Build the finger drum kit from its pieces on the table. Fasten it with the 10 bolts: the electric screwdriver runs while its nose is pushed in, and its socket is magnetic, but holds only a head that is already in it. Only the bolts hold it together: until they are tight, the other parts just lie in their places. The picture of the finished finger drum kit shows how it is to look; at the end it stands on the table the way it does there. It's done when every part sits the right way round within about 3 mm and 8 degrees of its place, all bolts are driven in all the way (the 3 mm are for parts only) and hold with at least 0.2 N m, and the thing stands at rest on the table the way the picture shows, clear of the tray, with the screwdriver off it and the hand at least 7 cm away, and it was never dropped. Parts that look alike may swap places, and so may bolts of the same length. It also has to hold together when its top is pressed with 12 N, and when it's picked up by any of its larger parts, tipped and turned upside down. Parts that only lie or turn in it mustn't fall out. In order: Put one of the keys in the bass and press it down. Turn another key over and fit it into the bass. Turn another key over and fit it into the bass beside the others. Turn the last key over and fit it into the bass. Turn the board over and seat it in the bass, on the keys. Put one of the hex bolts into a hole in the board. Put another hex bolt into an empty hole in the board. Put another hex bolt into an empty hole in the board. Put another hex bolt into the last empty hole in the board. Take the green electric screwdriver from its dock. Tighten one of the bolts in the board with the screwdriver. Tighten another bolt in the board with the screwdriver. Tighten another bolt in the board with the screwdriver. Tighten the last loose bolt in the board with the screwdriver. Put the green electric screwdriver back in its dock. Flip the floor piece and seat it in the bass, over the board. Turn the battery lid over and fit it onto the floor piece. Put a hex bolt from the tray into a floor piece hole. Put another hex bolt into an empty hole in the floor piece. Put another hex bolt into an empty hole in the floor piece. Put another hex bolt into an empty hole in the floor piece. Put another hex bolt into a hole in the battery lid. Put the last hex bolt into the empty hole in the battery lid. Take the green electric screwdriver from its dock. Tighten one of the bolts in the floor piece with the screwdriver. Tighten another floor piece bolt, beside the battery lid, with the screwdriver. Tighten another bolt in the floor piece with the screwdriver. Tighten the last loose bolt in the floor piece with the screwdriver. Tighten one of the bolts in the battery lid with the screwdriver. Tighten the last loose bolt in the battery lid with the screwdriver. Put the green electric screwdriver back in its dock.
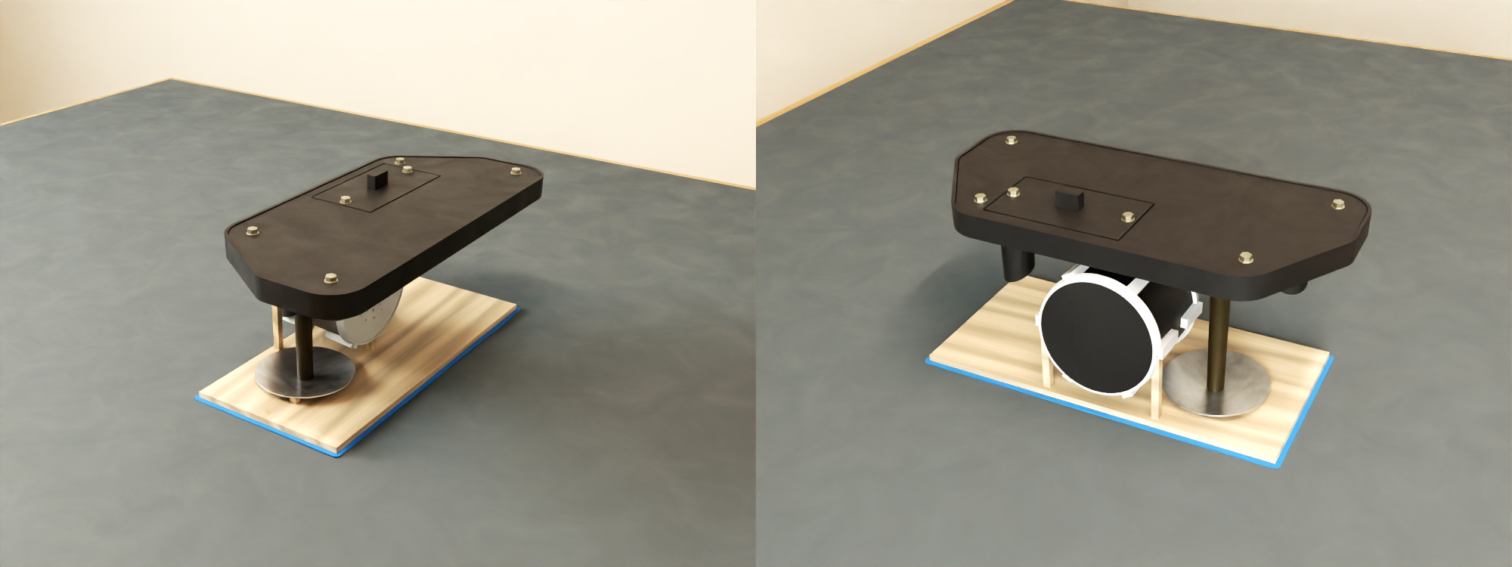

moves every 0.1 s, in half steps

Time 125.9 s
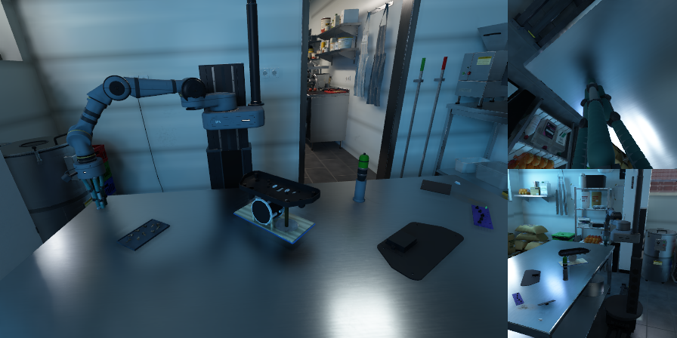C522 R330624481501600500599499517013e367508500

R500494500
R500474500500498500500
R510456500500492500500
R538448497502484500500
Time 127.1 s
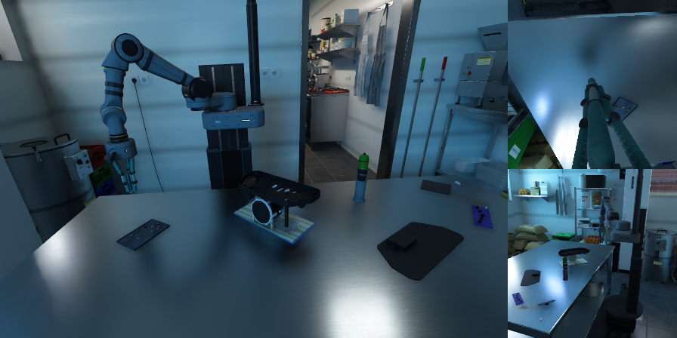C522 R372603476499600500573500569013e389476490

R599482487502456498500
R599484487502454498500
R599484487502454498500
R599484487500454498500
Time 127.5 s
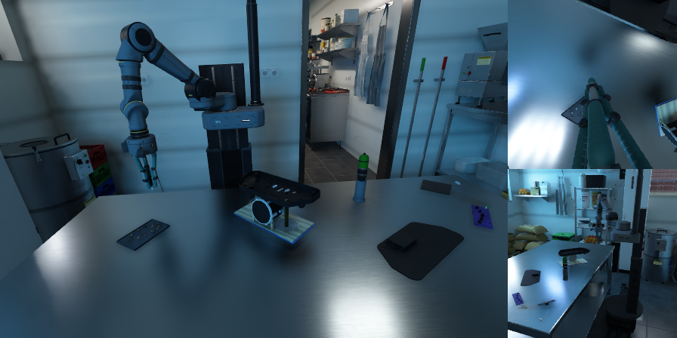C522 R394599473500600500544500590013e403469484

R600482489500452498500
R600482491502452498500
R600482489502452500500
R601482486502452500500
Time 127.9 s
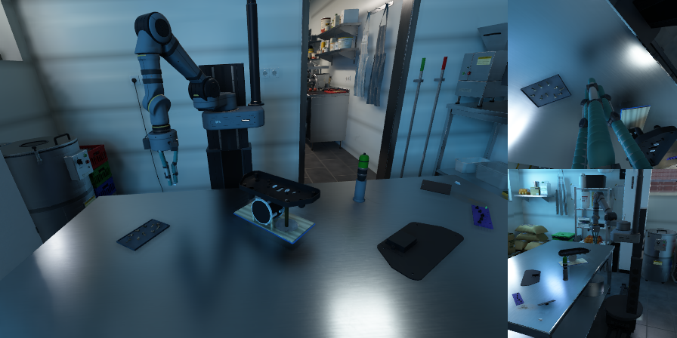C522 R416595470500600500509500600013e419464479

R597482487500454500500
R588486491500458500500
R576490493502464500500e556488493
R577490495502464500500e553490502
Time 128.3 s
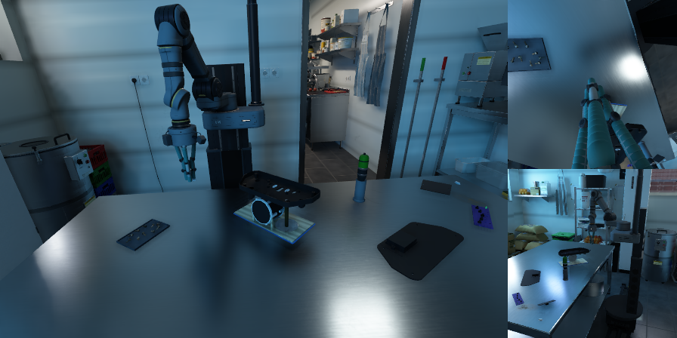C522 R434591467500600501478499598013e436459477

R587490495500458500500e563492508
R598486493500454500500e570492515
R602484490502454500500
R602484490502454498500e562494525
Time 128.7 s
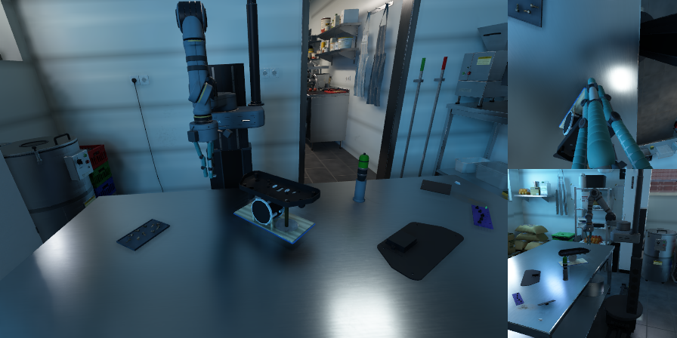C522 R455588466499600501446498584013e451457480

R602482490500456498500
R600480491500458498500
R601482486502458498500
R601486486502460498500e553504508
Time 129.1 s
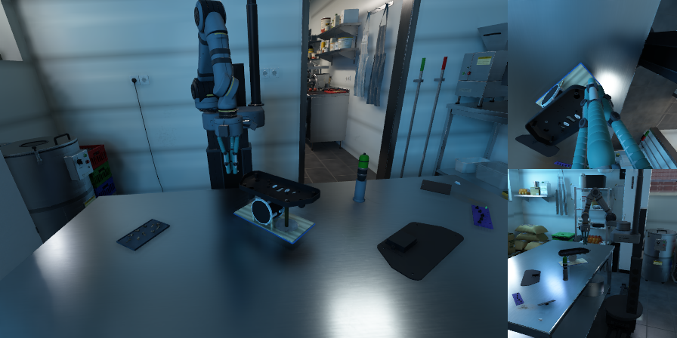C522 R478584463499600501422499562013e466456484

R601488486500462498500
R600490489500464498500
R601494486500466498500
R591504486500470498500
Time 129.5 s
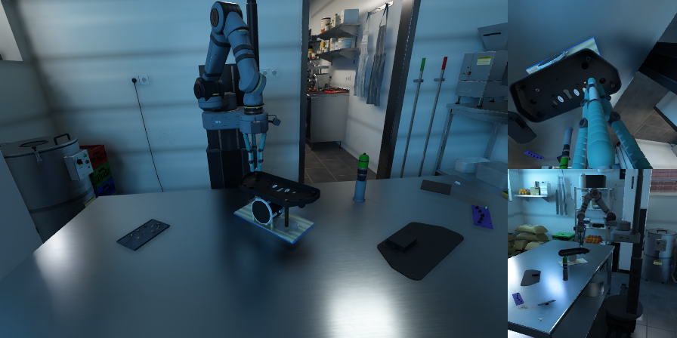C522 R500582460499600501408499539013e479458485

R571518490500476498500
R546528495500484498500
R520534496500490498500
R502530500
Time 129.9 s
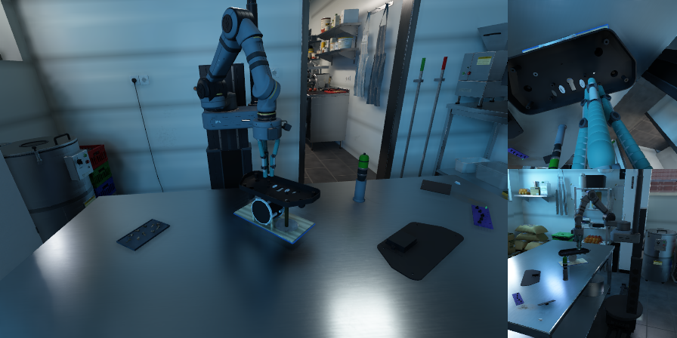C522 R508588459499600501404499528013e488463482

R498514498
hold
hold
hold
hold
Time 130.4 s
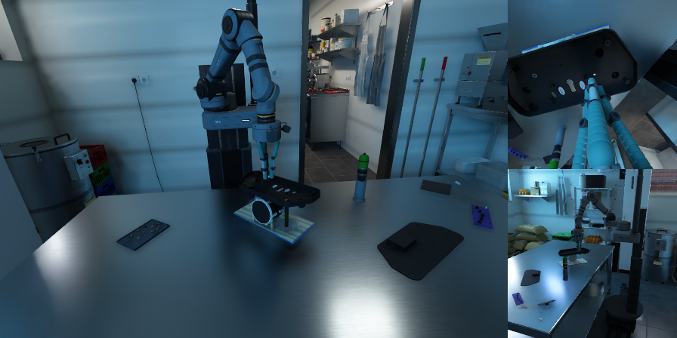C522 R508589459500600501404500528013e489464481

hold
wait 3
R500502500
R500504500
R500508500500502500500
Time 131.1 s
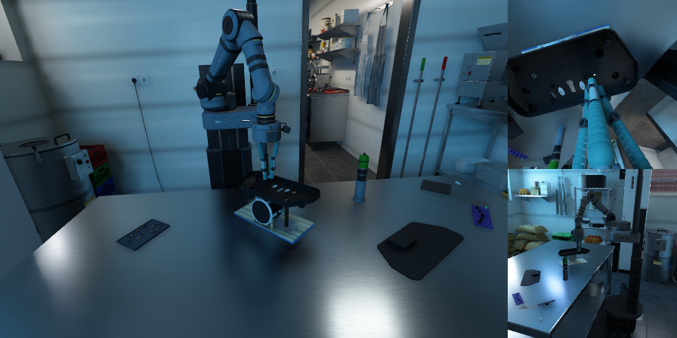C522 R508590459500600501404500529013e489464481

R500510500
R500510498
R500510498500502500500
R500510500
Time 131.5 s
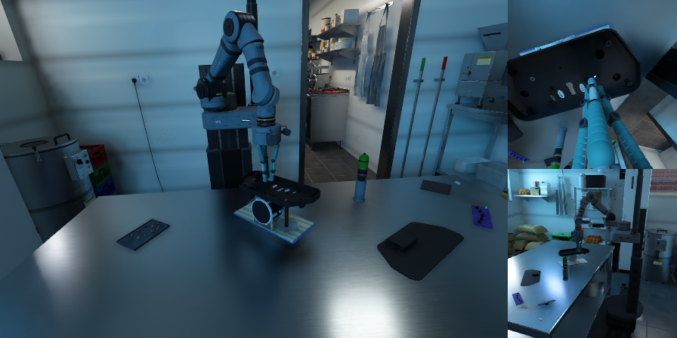C522 R508592459500600501405499530013e490466480

R500510500
R500510500500502500500
R500508500
R500508500
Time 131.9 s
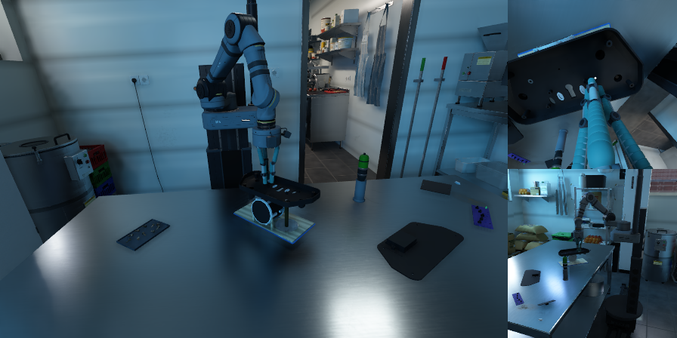C522 R508594459500600501405499531013e490467479

R500508500
R500508500
R500508500
R500510500
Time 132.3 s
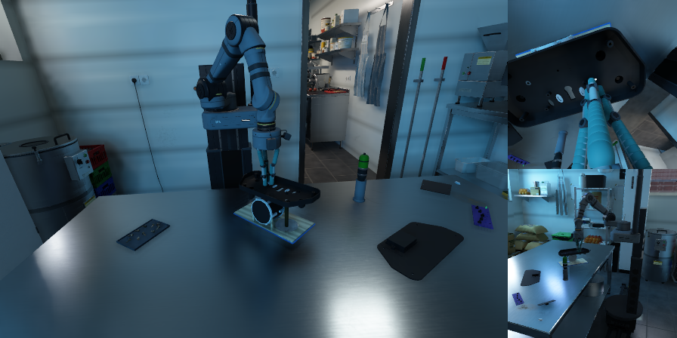C522 R508596459500600501405499531013e491469478

R500510500
R500508500
R500500500
hold
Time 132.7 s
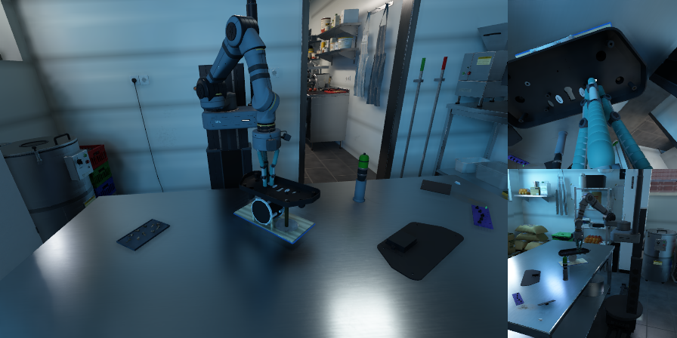C522 R508597459500600501405500531013e491469477

hold
hold
hold
hold
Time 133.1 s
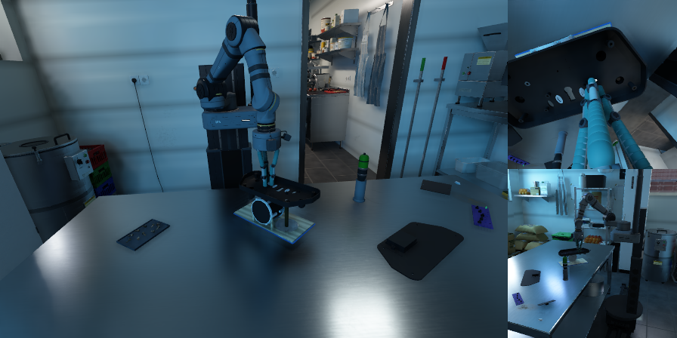C522 R508597459500600501405499531013e491469477

hold
R500500500500500500514
R500500500500500500507
hold
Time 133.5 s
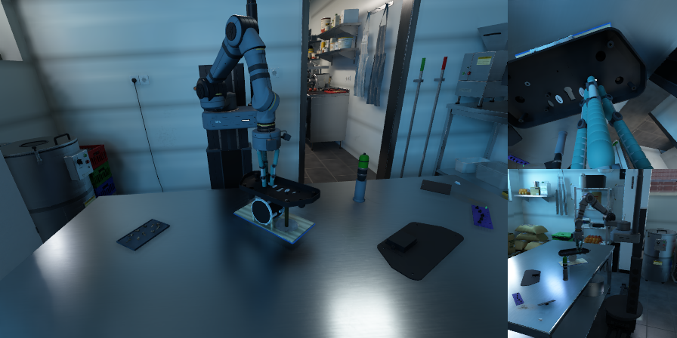C522 R507597459500600501405500531020e491469477

hold
R500500500
R500498500
R500496500
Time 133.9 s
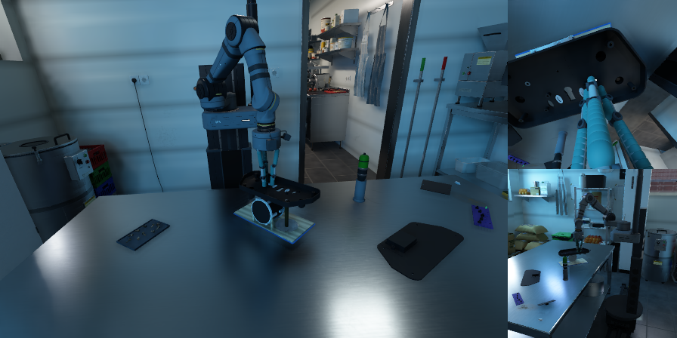C522 R507596459500600501405499531021e491469478

R502488500
R502484500500500500506
R500482500
R498488500
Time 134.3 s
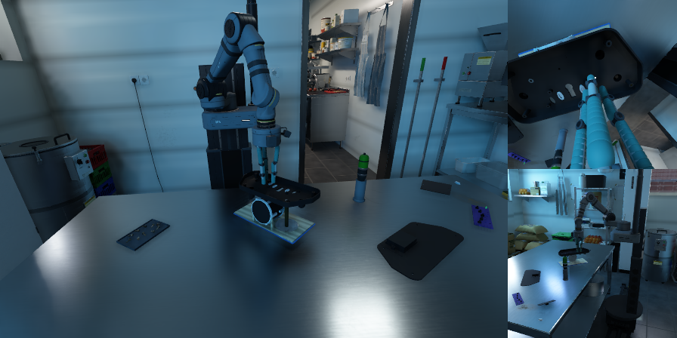C522 R508593459500600501405500531027e490467479

R500494500
hold
R500500500
hold
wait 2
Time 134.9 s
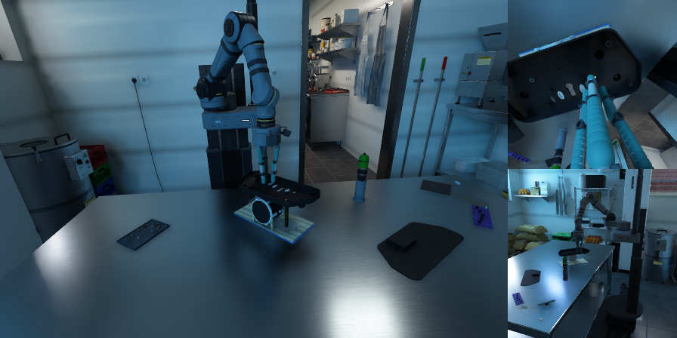C522 R508593459500600501405499531027e490466479

hold
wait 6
R502500500500506500482
R506502501500518500500
R509504502500526500500
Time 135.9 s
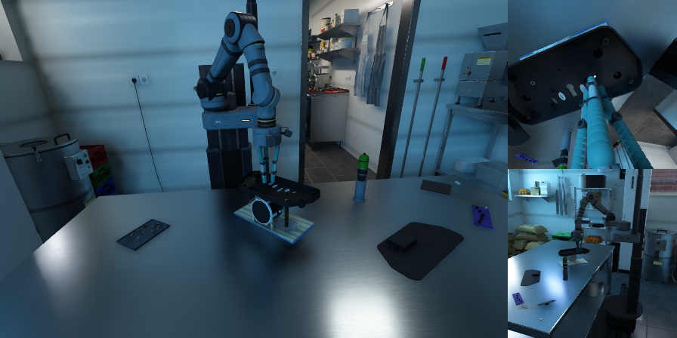C522 R508593459500600501408499539015e490467479

R509504502498528500500
R509504502498530500500
R509504504500530500500
R509504502500530500500
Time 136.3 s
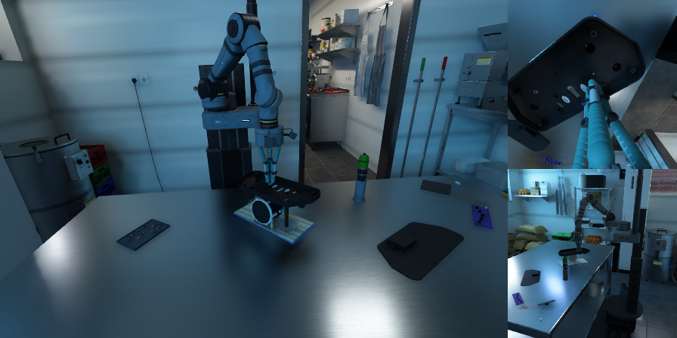C522 R510594460500600500419499559007e493467479

R509504502500528500500
R507504503500522500500
R504506501500512500500
R500510500
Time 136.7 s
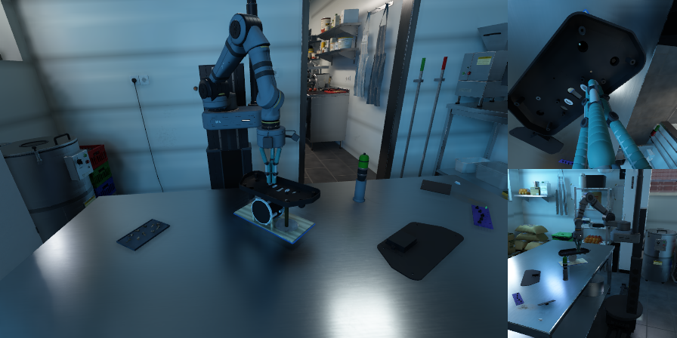C522 R511595460500600501428499570007e494468479

R500510500
R500510500
R500508500
R500510500
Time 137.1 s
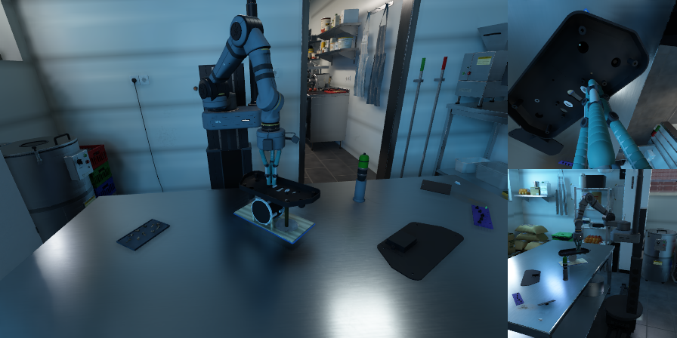C522 R511597460500600500428499569007e495469478

R500512500
R500500500
hold
hold
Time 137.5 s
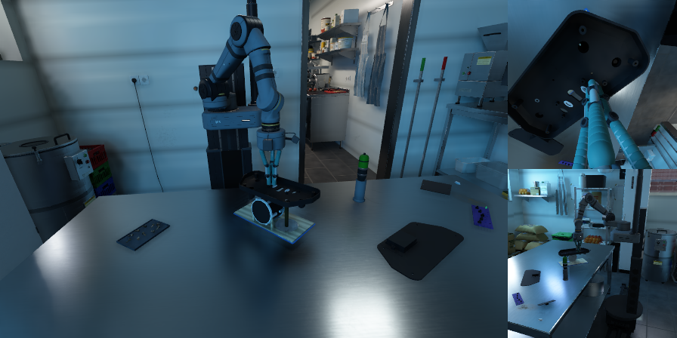C522 R511597460500600500428499569007e495469478

hold
hold
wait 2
R500502500
R500508500
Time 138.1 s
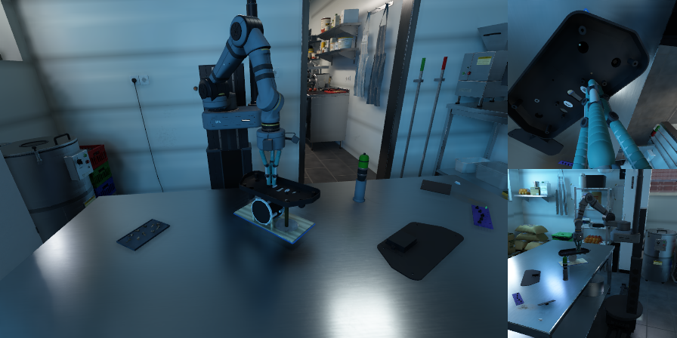C522 R511597460500600500428499569007e495469478

R500512500
R500516500
R500518500
R500520500
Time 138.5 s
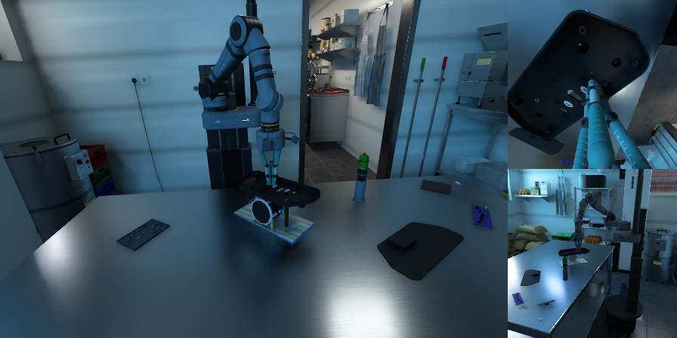C522 R511597460500600500428500569006e495470478

R500522500
hold
hold
hold
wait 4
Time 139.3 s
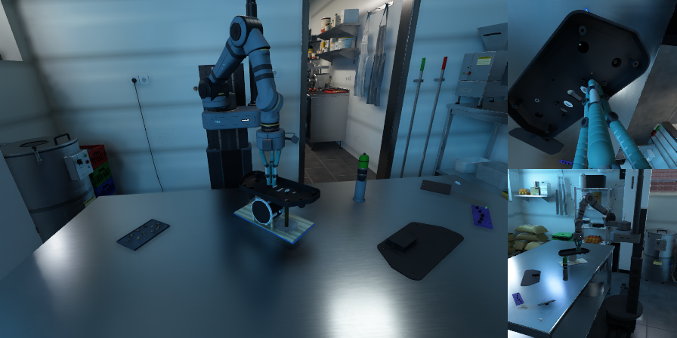C522 R511597460500600500428500569006e495470478

hold
hold
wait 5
Re520510488
hold
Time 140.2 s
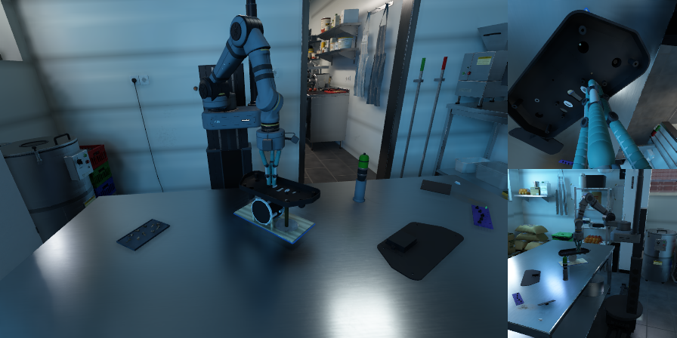C522 R511597460500600500428501569006e496469477

hold
hold
hold
hold
hold
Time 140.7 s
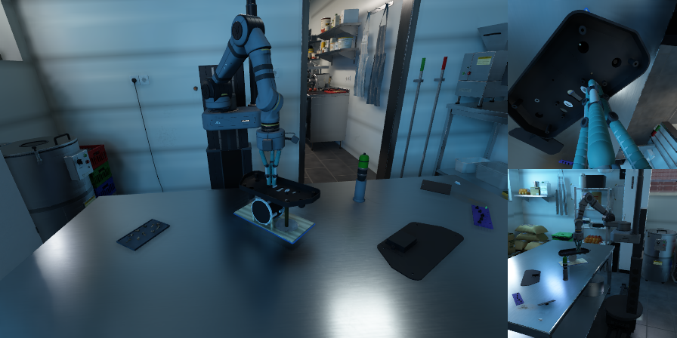C522 R511597460500600500428500569006e496469477

hold
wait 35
R500516500
R500492500
R500468500
